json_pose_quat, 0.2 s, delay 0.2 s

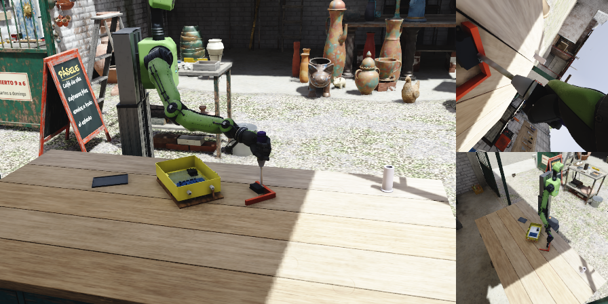R 576 -750 932, 22 -97 -13, 96 24 -14, 0, tips 37 65 102, 19 35 72, 5 34 71, -9 30 67. Base. Camera 557 -2383 1590, -7 93 -37, 100 6 -3
{"arm": {"position": [0.576, -0.750, 0.932], "rotation": [0.485, 0.427, 0.620, -0.445], "gripper": 0.000, "thumb": [0.037, 0.065, 0.102], "index": [0.019, 0.035, 0.072], "middle": [0.005, 0.034, 0.071], "ring": [-0.009, 0.030, 0.067]}, "base": [0.000, 0.000, 0.000]}

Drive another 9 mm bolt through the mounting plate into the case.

{"arm": {"position": [0.575, -0.745, 0.932], "rotation": [0.483, 0.427, 0.624, -0.442], "thumb": [0.034, 0.071, 0.099], "index": [0.022, 0.045, 0.055], "middle": [0.006, 0.042, 0.056], "ring": [-0.010, 0.042, 0.054]}}
